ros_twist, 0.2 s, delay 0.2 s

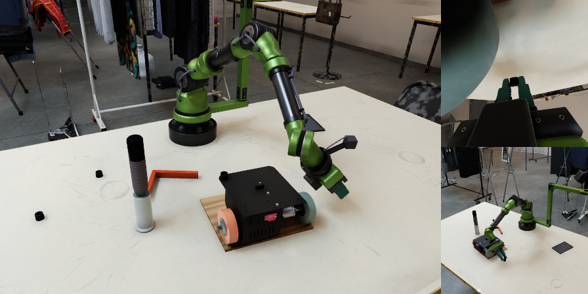R 520 178 45, 4 66 -75, -99 11 5, 18. Camera 1000 -427 557, -77 42 -49, 47 88 2

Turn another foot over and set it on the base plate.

twist: {linear: {x: -0.164, y: -0.094, z: 0.065}, angular: {x: -0.61, y: 0.43, z: -0.02}}
gripper: {position: 0.000}
